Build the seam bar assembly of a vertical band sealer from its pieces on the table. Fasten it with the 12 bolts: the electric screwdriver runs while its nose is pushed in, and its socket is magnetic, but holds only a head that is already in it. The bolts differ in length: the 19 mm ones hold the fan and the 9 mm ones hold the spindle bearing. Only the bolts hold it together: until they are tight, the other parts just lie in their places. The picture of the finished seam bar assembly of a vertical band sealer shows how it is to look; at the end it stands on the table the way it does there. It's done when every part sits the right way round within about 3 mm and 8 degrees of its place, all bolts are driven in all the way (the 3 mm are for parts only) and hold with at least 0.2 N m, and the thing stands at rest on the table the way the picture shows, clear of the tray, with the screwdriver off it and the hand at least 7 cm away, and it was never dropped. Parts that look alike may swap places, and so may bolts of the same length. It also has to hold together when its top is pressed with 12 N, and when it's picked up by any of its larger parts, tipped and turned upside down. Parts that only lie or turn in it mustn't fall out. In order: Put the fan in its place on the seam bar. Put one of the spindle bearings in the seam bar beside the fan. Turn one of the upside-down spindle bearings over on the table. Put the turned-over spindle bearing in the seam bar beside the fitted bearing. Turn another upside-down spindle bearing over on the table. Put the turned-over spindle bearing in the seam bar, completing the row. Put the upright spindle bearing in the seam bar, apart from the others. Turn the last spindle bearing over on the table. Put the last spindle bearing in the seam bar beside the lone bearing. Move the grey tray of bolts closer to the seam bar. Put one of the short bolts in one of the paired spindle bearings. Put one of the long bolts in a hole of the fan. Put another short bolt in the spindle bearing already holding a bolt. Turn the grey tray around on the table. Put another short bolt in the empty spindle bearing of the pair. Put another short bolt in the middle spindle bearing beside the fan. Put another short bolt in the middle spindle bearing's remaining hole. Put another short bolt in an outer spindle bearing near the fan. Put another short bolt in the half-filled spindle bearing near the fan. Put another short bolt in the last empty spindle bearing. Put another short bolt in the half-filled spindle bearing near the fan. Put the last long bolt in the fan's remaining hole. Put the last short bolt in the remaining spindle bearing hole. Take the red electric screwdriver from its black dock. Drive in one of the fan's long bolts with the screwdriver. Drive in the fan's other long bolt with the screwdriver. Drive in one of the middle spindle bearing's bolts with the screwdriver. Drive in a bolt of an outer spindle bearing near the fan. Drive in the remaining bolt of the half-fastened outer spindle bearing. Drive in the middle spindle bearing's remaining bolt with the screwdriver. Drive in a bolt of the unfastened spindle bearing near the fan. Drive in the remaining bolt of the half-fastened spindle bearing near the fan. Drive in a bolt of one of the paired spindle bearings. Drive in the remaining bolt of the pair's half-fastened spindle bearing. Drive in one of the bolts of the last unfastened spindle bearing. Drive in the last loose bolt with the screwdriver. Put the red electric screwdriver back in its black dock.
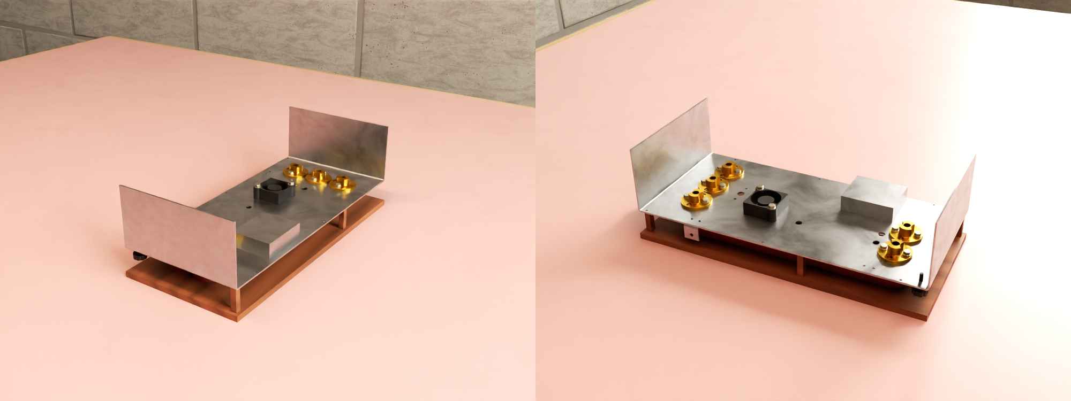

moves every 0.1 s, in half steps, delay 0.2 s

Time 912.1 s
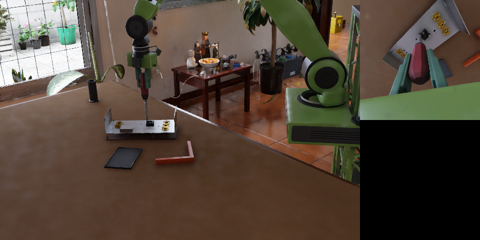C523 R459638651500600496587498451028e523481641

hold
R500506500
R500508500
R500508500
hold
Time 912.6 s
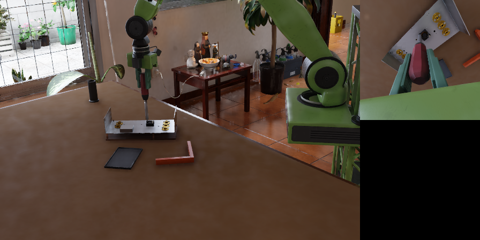C523 R459638651500600496587498451028e522481641

R500506500
hold
hold
R500506500
hold
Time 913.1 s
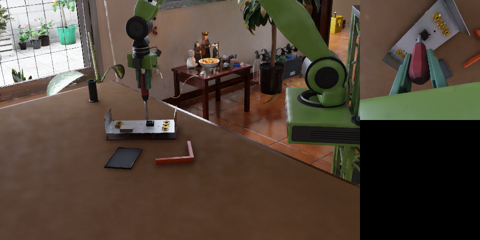C523 R459638651500600496587498451028e522481641

R500508500
hold
hold
hold
hold
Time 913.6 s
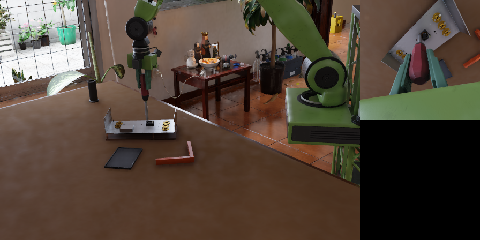C523 R459639651500600496587498451028e522481641

hold
hold
hold
hold
hold
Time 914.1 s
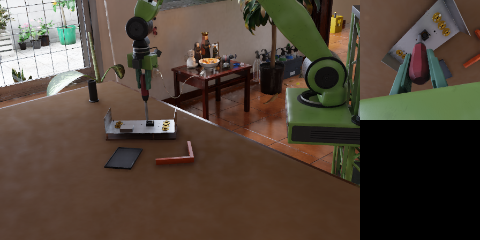C523 R459639651500600496587498451028e522481641

hold
hold
hold
hold
hold
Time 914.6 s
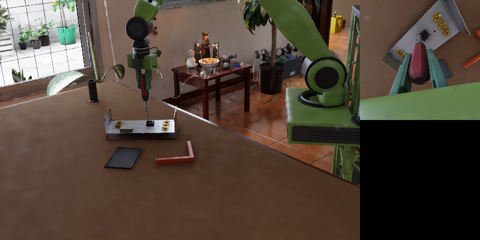C523 R459639651500600496587498451028e522481641

hold
R500506500
hold
hold
hold
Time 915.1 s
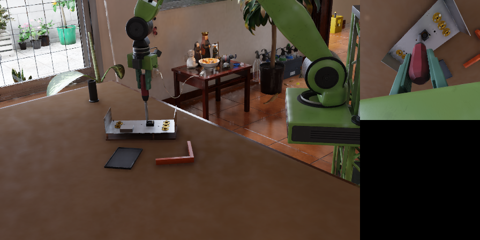C523 R459639651500600496587498451028e522481641

hold
hold
hold
hold
hold
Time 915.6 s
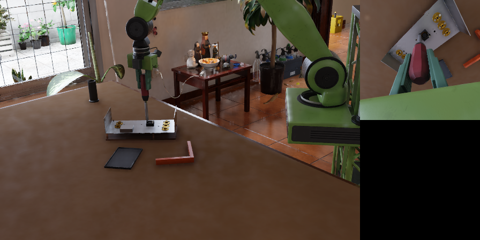C523 R459639651500600496587498451028e522481641

hold
hold
hold
R498506501
hold
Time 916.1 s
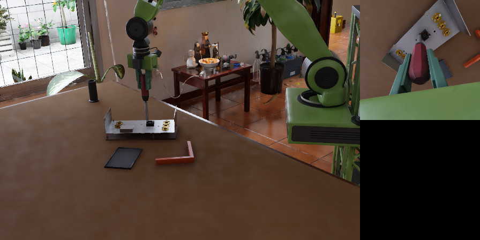C523 R459639651500600496587498451028e522481641

hold
R500506500
hold
hold
R499506498
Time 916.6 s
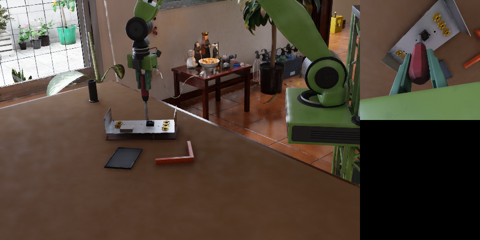C523 R459639651500600496587498451028e522481641

hold
hold
hold
hold
R499506498
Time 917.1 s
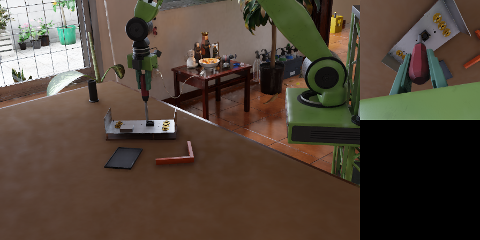C523 R459639651500600497587498451028e522481641

hold
hold
R500506500
hold
hold
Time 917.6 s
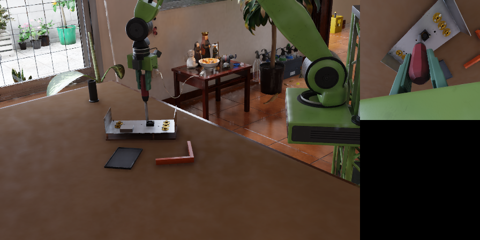C523 R459639651500600496587498451028e522481641

R500506500
hold
R500506500
hold
R500506500
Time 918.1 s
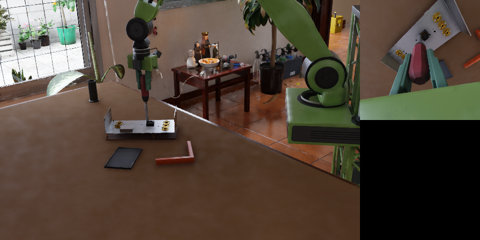C523 R459639651500600496587498451028e522481641

hold
hold
R500508500
hold
R498508501
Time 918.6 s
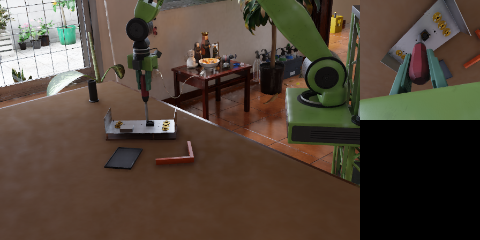C523 R459640651500600496587498451028e521482641

hold
hold
hold
hold
R500506500
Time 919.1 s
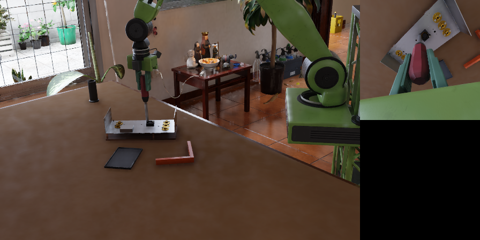C523 R459640651500600496587498451028e521482641

hold
hold
hold
hold
hold
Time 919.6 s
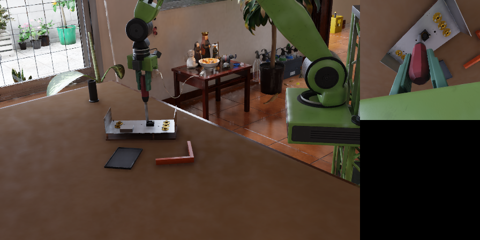C523 R459640651500600496587498451028e521482641

hold
hold
hold
hold
R501508502
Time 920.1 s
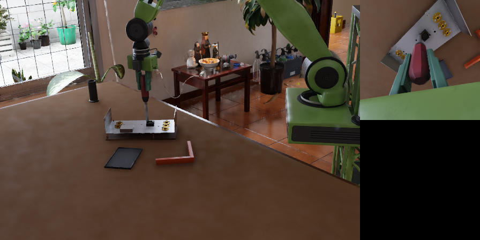C523 R459640651500600496587498451028e521482641

hold
hold
R500506500
hold
hold
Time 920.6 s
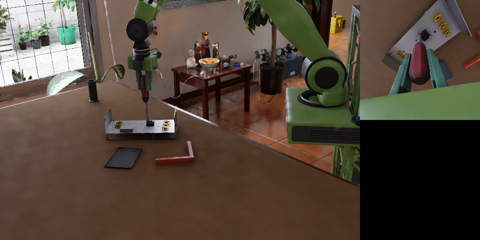C523 R459640651500600496587498451028e521482642

hold
hold
hold
hold
hold
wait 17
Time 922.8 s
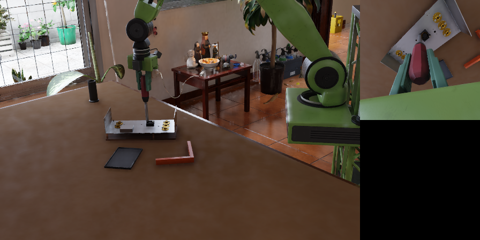C523 R459640651500600496587498451028e521482642

hold
hold
hold
hold
hold
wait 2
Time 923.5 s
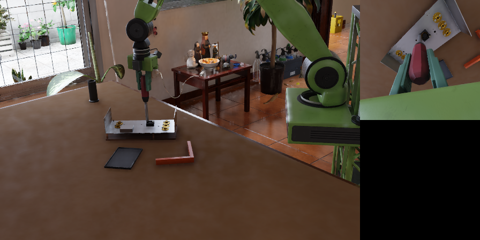C523 R459640651500600496587498451028e521482642

hold
hold
hold
hold
hold
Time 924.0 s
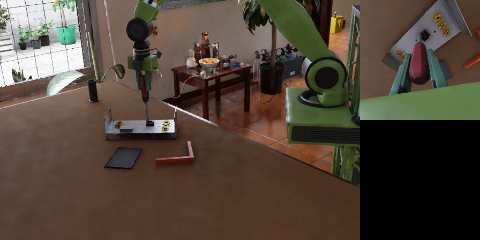C523 R459640651500600496587498451028e521482642

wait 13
R500506500
R500502500
R500496500
R500490500
R502484499
R503474497
R508470491
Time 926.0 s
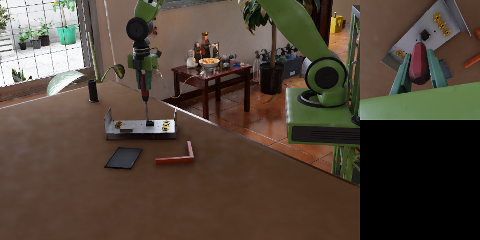C523 R459639651500600496587498451028e523481641

R511472482
R515472476
R517474471
R517478471
R514484478
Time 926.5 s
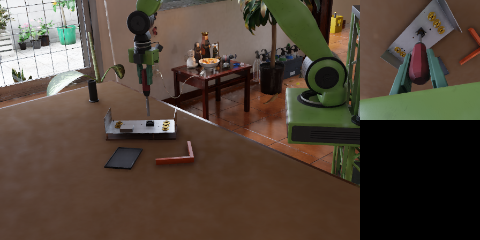C523 R462632647500600496587498451028e529476638

R509490489
hold
hold
hold
hold
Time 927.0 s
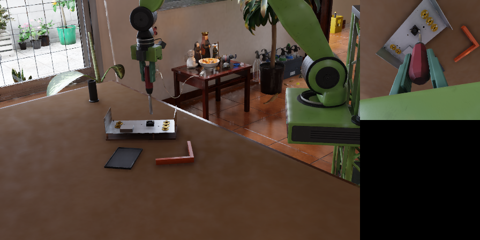C523 R464629643500600496587498451028e532474636

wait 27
R501506502
R502518506
R503526509
R503528509
R502522506
R501516502
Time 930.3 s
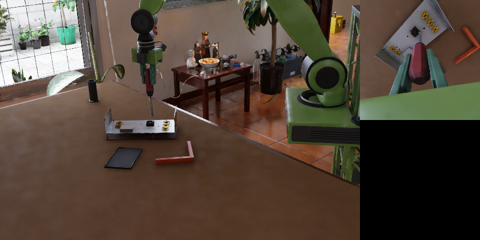C523 R465632644500600496587498451028e529475637

R503508501
R502506499
R500504500
R500502500
R501502502
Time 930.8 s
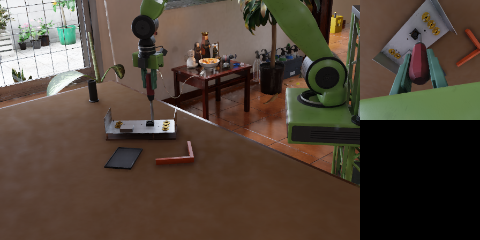C523 R465637645500600496587498451028e526478637

hold
R500502500
R499500498
R499500498
R499500498
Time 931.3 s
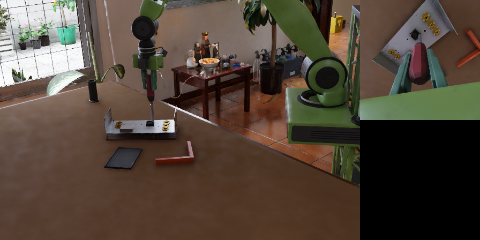C523 R465638645500600496587498451028e526478637

hold
R497502499
R498504501
R498506501
R500508500
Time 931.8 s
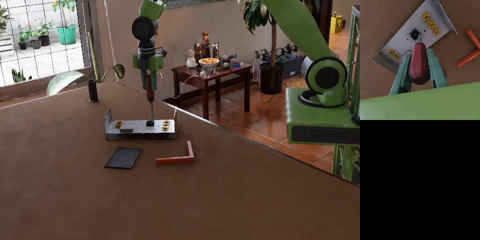C523 R465638645501600497587498451028e525478637

R499508498
R499508498
R499508498
hold
hold
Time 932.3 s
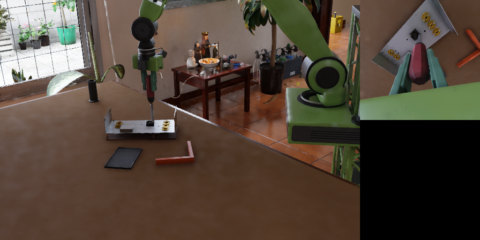C523 R465638645501600497587498451028e525479637

hold
hold
R500508500
hold
hold
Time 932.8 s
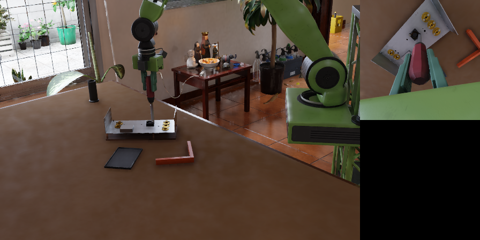C523 R465638645501600497587498451028e525479637

hold
hold
hold
hold
hold
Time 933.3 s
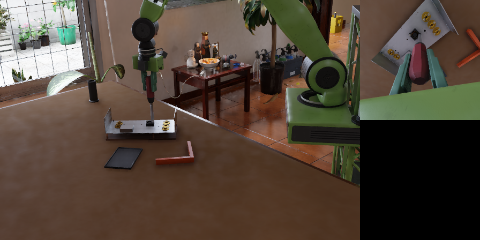C523 R465639644500600496587498451028e525479637

hold
hold
R500506500
hold
hold
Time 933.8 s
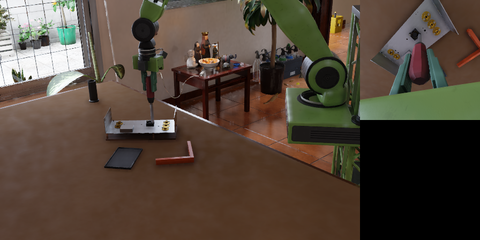C523 R465639644500600496587498451028e525479637

hold
hold
hold
hold
R501506502
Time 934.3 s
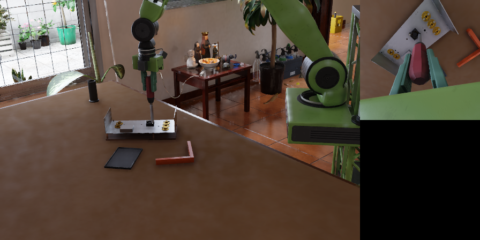C523 R465639644500600496587498451028e525479637

hold
hold
hold
hold
R501506502
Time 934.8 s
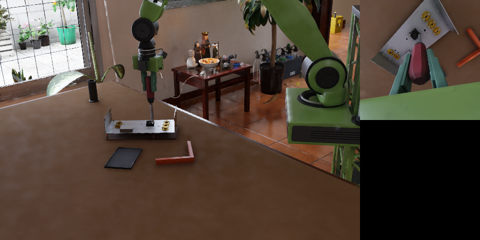C523 R465639644500600496587498451028e525479638

hold
hold
R501506502
hold
hold
